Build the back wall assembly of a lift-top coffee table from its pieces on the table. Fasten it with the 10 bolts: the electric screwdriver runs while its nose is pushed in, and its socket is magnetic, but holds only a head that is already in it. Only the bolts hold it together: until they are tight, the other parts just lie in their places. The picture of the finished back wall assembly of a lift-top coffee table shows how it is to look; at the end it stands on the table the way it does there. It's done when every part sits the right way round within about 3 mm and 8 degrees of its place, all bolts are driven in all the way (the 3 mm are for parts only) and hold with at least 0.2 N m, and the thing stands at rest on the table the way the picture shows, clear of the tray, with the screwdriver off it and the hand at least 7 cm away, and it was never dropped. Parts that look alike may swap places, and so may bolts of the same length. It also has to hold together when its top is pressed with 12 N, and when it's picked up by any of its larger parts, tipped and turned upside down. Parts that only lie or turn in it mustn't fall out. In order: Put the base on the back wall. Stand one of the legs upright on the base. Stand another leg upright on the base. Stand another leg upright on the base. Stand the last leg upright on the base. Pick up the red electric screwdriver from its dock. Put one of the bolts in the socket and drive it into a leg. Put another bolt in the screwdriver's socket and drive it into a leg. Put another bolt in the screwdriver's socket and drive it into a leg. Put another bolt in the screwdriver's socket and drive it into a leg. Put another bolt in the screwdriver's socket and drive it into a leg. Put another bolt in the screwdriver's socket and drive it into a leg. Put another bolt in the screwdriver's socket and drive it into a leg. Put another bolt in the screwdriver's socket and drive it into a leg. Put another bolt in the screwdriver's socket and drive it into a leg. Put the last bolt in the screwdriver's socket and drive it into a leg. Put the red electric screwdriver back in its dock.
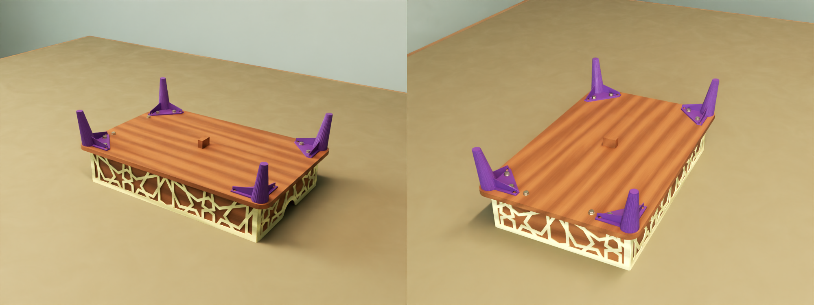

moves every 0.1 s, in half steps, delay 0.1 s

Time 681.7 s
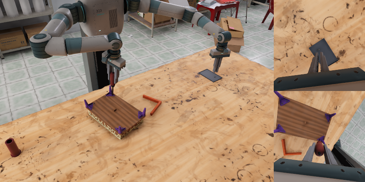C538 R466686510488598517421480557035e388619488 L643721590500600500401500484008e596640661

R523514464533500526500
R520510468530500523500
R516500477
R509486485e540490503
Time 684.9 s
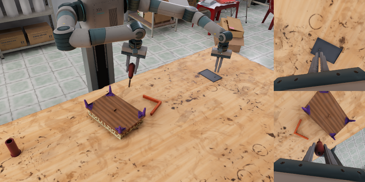C538 R493673517488598514402487512035e416611491 L646721589501600500408501539008e596638658

R578470550482454481500 L506496499501554498500
R579470548480454480500 L506496499501554498500
R579468548479454481500 L507496498503554500500
R580466550478454483500 L506496499503554500500
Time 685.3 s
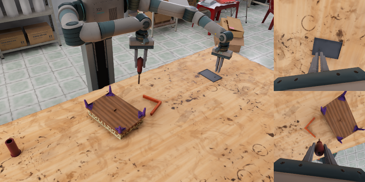C538 R506669524496600502401497489035e426606494 L647721589502600501422501563008e596638658

R580466550478454486500 L504498498503552500500
R579470551477454487500 L501500498501550498500
R574486548477456487500 L501500498501544498500
R568506543477458490500 L500500500501536498500
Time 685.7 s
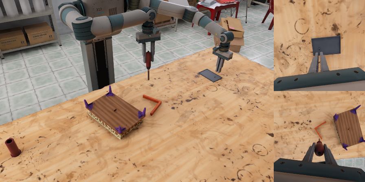C538 R518665531505599491406501465035e437602499 L648721588502600501442501582008e596638656

R551526529479462491500 L499500502501524498500
R532534517482468494500 L497498500
R515530507 L497498500500506500500
R503516502492488497500
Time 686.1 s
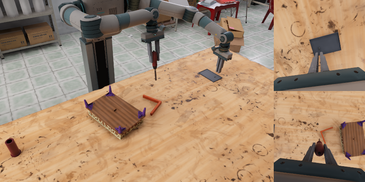C538 R527669536511598482415500448035e445602504 L648721588503600501454500589008e596638656

R499506502
R497498500498498499500
hold
hold
hold
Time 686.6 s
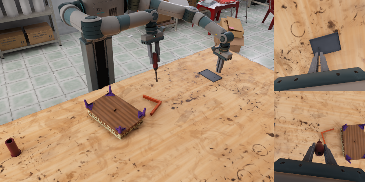C538 R527670536513597480417500445035e446603504 L648721588503600501454500589008e596638656

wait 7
L497502500
L494512501500498500500
L493524499500496500500
L493532499500494500500
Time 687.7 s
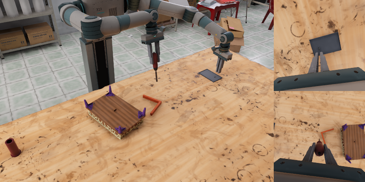C538 R527670536513597480417500445035e446603504 L648722588503600501454500589008e596638655

L493536499500492500500
L493538499500492500500
L493532499
hold
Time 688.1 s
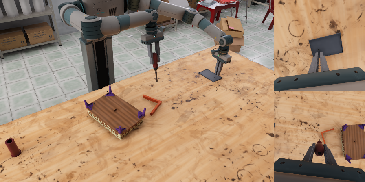C538 R527670536513597480417500445035e446603504 L648727588502600501451500587008e596641654

hold
hold
hold
hold
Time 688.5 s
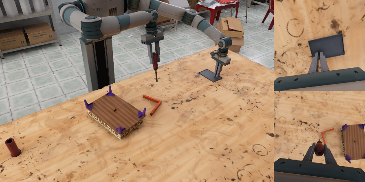C538 R527670536513597480417500445035e446603504 L647730588503600501450500586008e595642654

L497498500
hold
L497500500
L496502502
L496504502
L496504502
L497504500
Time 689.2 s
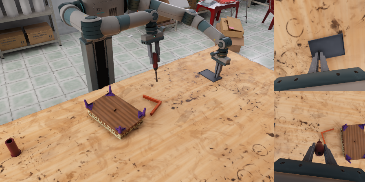C538 R527670536513597480417500445035e446603504 L647731588502600501450500586008e595642654

L497504500
L497504500
L497496500
hold
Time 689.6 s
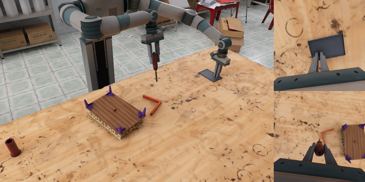C538 R527670536513597480417500445035e446603504 L647732588503600501450500586008e595643653

hold
hold
hold
hold
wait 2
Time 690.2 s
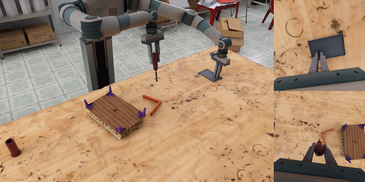C538 R527670536513597480417500445035e446603504 L647732588503600501450500586008e595643653

hold
L497496500500500500492
hold
hold
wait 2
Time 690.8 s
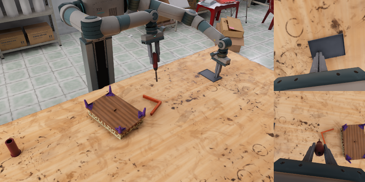C538 R527670536513597480417500445035e446603504 L647732588502600501450500586002e595643653

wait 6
R507498508 L496484502
R525500520 L496460502
R535512527 L481442495498498503500
R534530529 L453436482490498513500
R521536522 L423448466484498523500
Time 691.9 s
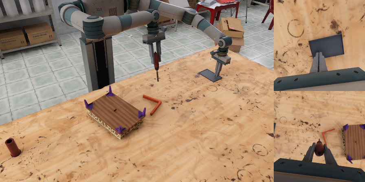C538 R530671537513597480417500445035e449603506 L647728588503600501450500586002e595641655

R510528510 L398464452480498532500
R502514504 L383478442475498539500
L375486439473498542500
L373488439471498544500
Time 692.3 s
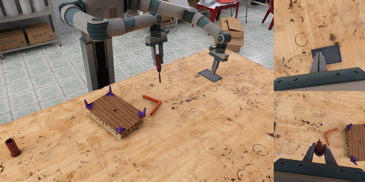C538 R533676540513597480417500445035e452606507 L635722582489599492449501586002e596640658

L371488438470498545500
L368488438472498546500
L368488438472498546500
L371486438472498546500
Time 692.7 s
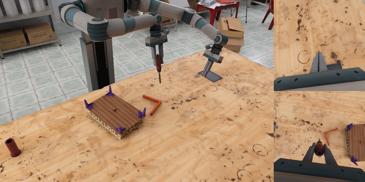C538 R533676540513597480417500445035e452607507 L616720572468592478447502585002e595644661

L373488439471498544500
L373486439471498544500
L371484441471498544500
L373480442473498545500
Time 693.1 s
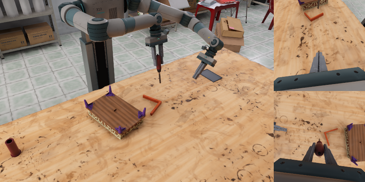C538 R533676540513597480417500445035e452607507 L597719563448578465446502584002e593650662

L374480443472498546500
L374480443472498546500e473560486
L376480444473498545500
L378480446471498544500
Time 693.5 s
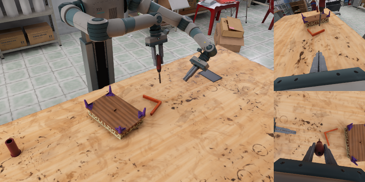C538 R533676540513597480417500445035e452607507 L578717554433558455445501584002e590659661

L376480447471498544500
L380482450473498542500
L387486453477500540500
L400494453481500531500
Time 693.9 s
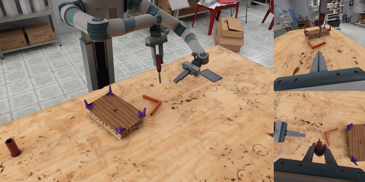C538 R533676540513597480417500445035e452606507 L560714546422535448444501583002e584669659

L414506454488500521500
L427514456
L435522460
L449522468
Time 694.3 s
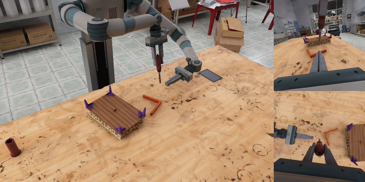C538 R533676540513597480417500445035e453606507 L546714538418519446444499583002e578678655

hold
hold
hold
L496498499
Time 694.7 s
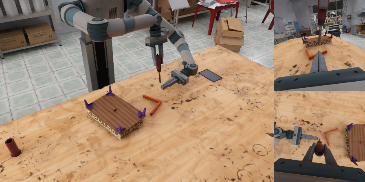C538 R533676540513597480417500445035e453606507 L540717534418519445444499583002e575681651

hold
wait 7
R504504505
R511514509
R514524511
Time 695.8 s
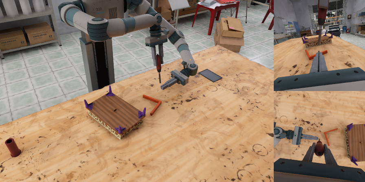C538 R533676540513597480417500445035e453606508 L540717534418519445444499583002e575681651

R512528507
R508520503
hold
hold
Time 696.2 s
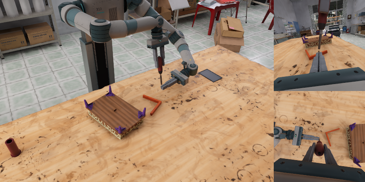C538 R535680541513597480417500445035e455609509 L540717534418519445444499583002e575681651

hold
R498498503
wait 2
R497498500
R497500500
R497502500
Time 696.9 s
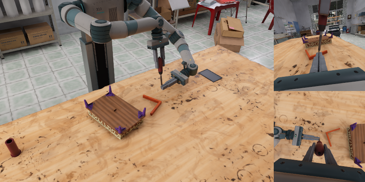C538 R536681541513597480417500445035e455610509 L540717534418519445444499583002e575681651

R497504500
R496506502
R496506502
hold
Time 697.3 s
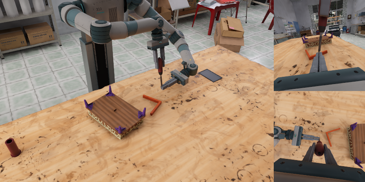C538 R536682541513597480417500445035e455610509 L540717534418519445444499583002e575681651

R497494500
R497494500
hold
hold
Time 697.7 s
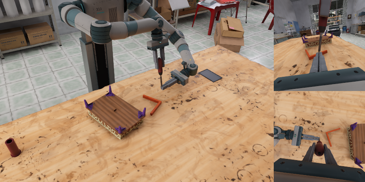C538 R536682541513597480417500445035e455610509 L540718534418519445444499583002e575681651

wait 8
R498498499
hold
R500498497
R501498496
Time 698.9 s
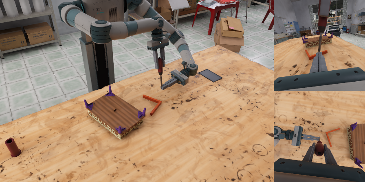C538 R536682541513597480417500445035e455610509 L540718534418519445444499583002e575681651

R503496492504500501500
R507494488512500507500
R512494479521500512500
R516494472526500515500
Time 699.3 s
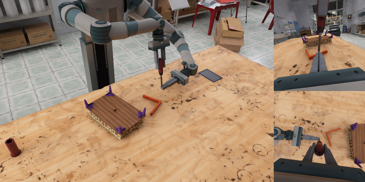C538 R537682540510598483417499445035e455611509 L540718534419519445444499583002e575681651

R520496468529500518500
R516498472526510515500
R509498482518526509500
R503498492508540503500
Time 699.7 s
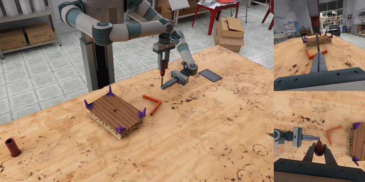C538 R540682535501600498415500447035e457613511 L540718534419519445444499583002e575681651

R498498499502550501500
R497498500500554500500
R497498500500556500500
R497500500498556499500
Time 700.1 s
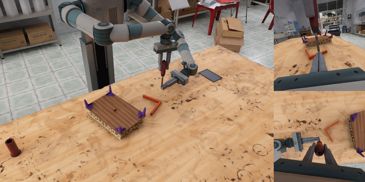C538 R540682534499600500405499469035e458613511 L540718534418519445444499583001e575681651

R497500500498554499500
R497498500498554499500
R497498500501554498500
R497498500501556498500
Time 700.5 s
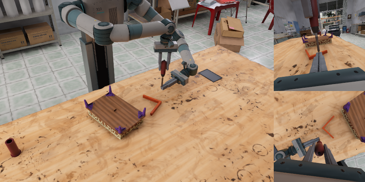C538 R540682534499600500400499497035e458613511 L540718534418519445444499583002e575681651

R497498500498556499500
R497500500498556499500
R496500502498554499500
R497500500500554500500
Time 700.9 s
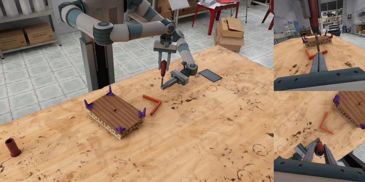C538 R540682534499600500404500527035e458613511 L540718534418519445444499583002e575681651

R496498499500556500500
R496498499500556500500
R496498499498556499500
R497498500498544499500
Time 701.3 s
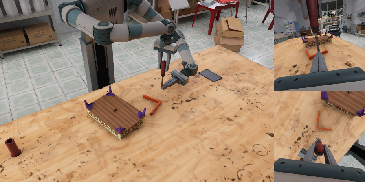C538 R540682534499600500415499553035e458613511 L540718534418519445444499583002e575681651

R497498500
R497498500500514500500
hold
hold
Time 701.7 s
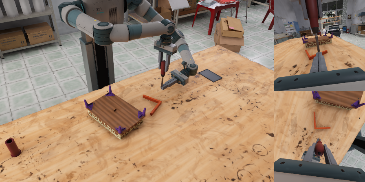C538 R540682534500600500425500566035e458613511 L540717534418519445444499583001e575681651

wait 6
R497494500
R497492500
R497490500
hold
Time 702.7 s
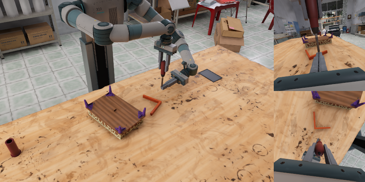C538 R540682534500600500425500566035e458613511 L540717534418519445444499583001e575681651

hold
hold
hold
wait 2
L496502502501500498514
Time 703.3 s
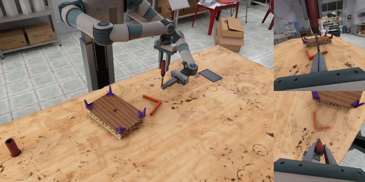C538 R540682534500600500425500566035e458613511 L540717534418518445444499583001e575681651

L496502502501500498506
hold
hold
R497494500
R497486500
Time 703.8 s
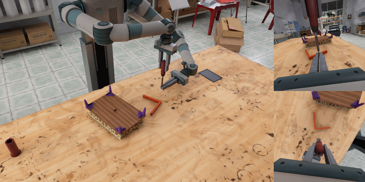C538 R540681534499600500425500566035e458613511 L540718534418519445444499583005e575681651

R497478500
R499472502
R498470503 L500498503
R498468503 L505498506
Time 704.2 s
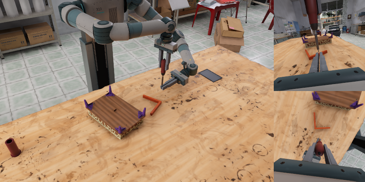C538 R540679534500600500425500566035e458612511 L540718534418519445444499583004e575681651

R496470502 L513498510
L520496513
R497486500 L522496514
R497492500 L517496511
